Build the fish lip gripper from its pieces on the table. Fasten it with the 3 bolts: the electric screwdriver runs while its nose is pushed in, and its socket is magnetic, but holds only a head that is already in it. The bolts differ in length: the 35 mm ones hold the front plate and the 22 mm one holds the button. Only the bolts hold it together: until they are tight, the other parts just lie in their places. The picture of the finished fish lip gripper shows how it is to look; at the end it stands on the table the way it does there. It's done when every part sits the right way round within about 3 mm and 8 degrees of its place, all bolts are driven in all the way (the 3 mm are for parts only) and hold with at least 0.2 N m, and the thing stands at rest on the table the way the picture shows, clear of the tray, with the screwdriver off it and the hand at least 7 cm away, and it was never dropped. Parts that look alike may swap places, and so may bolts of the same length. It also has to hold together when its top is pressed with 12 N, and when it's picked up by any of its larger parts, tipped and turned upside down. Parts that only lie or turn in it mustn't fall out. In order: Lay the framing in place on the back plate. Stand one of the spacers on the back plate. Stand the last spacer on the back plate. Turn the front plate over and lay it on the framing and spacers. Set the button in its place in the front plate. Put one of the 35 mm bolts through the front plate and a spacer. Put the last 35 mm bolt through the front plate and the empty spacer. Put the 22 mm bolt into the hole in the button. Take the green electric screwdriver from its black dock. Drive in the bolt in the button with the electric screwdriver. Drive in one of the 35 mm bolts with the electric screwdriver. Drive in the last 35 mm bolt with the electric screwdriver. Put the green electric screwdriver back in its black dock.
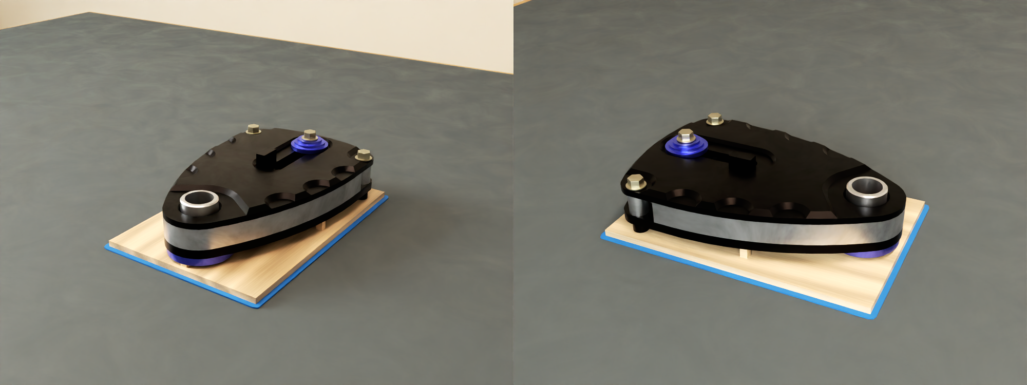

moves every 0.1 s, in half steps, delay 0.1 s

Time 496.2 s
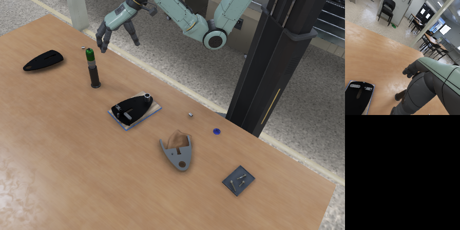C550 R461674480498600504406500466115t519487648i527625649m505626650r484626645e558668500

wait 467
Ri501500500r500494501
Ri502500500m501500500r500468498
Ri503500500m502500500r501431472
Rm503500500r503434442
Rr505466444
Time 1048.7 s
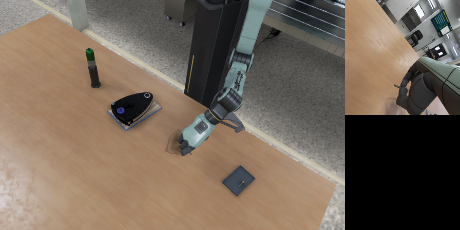C550 R527732402465592515434486427000t522546629i525564631m509554576r486552567e593698500

R427490546515490521500
R425490546514490523500
R423492547515490524500
R422494549517490523500
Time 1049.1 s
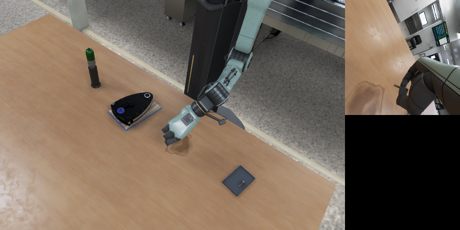C550 R510729412449583521442485420000t522546629i525564631m509554576r486552567e593699504

R422494549517490523500
R422496549517488523500
R422498549517488523500i501494496
R422498549515490524500
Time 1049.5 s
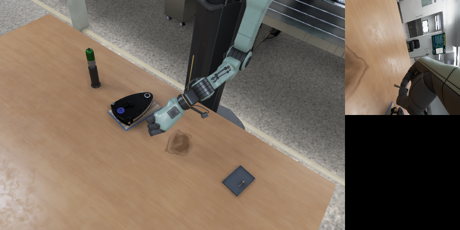C550 R491727423434570526452487413000t522546629i525564631m509554576r486552567e592699506

R423500547514490523500
R427504546515490521500
R435508542514490520500
R452514533510492516500
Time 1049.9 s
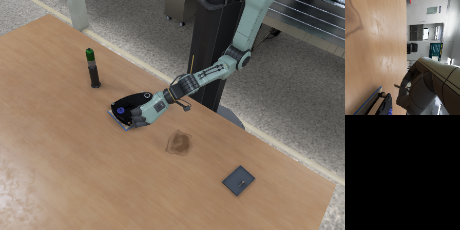C550 R476726432423557527460490409000t522546629i525564631m509554576r486552567e591699507

R469518522507494510500
R486518511
R496514501
hold
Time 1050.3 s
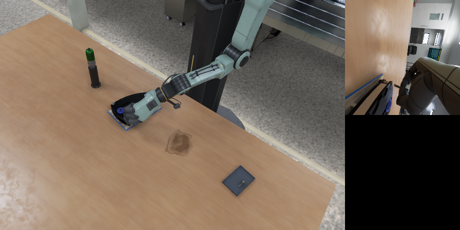C550 R468729437417550527465492407000t522546629i525564631m509554576r486552567e590699508

hold
hold
hold
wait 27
Rt500504499
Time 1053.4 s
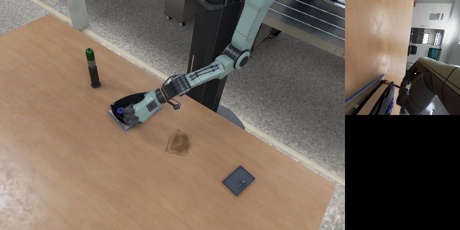C550 R468730437417550527465492407000t522546629i525564631m509554576r486552567e590699508

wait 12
Ri501493495
hold
hold
hold
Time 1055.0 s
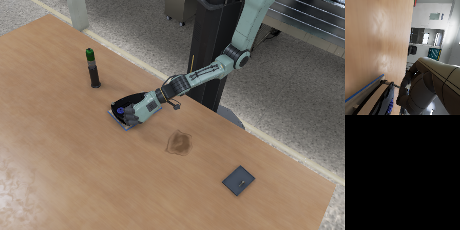C550 R468730437417550527465492407000t522546629i525564631m509554576r486552567e590699508

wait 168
R500500500500498500500
R500500500500494500500
R501502501500488500500
R501502501500484500500
R500500503499484501500
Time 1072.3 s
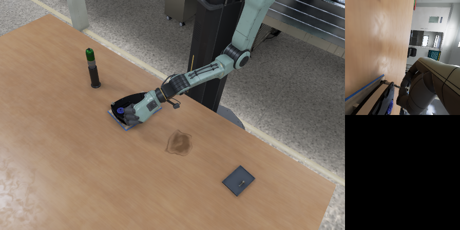C550 R468731437416550521471492404000t522546629i525564631m509554576r486552567e591699509

R499498501499484501500
R499500501500486500500
R500500500500486500500
R500500500500486500500
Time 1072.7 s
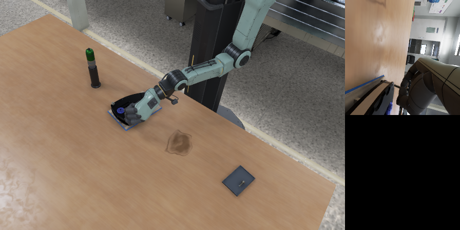C550 R468730436414549511483492402000t522546629i525564631m509554576r486552567e592699511

R500500500500486500500
R499500501500486500500
R499500501500484500500
R499500501500480500500
